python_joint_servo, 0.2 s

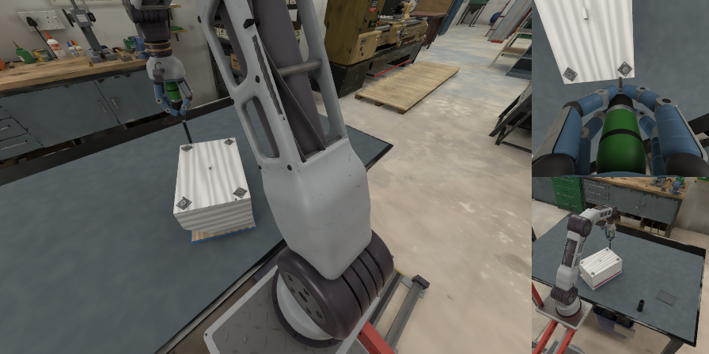R joints 2 28 80 0 71 -63, 907 -19 301, 2 1 -100, 49 87 2, 4, tips 18 -10 145, 18 10 145, -18 12 145, -18 -11 145. Torso joints 357. Base. Camera 291 138 570, 53 -45 -72, -65 -76 0
arm.servo_j([0.035, 0.491, 1.399, 0.008, 1.239, -1.096])
arm.gripper.move(0.004)
arm.move_thumb(0.018, -0.010, 0.145)
arm.move_index(0.018, 0.010, 0.145)
arm.move_middle(-0.018, 0.012, 0.145)
arm.move_ring(-0.018, -0.011, 0.145)
torso.move(0.357)
base.move(0.000, 0.000, 0.000)

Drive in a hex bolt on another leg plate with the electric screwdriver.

arm.servo_j([0.034, 0.496, 1.404, 0.007, 1.232, -1.094])
arm.gripper.move(0.000)
arm.move_thumb(0.015, 0.015, 0.129)
arm.move_index(0.024, -0.026, 0.120)
arm.move_middle(-0.012, -0.026, 0.119)
arm.move_ring(-0.012, 0.027, 0.119)
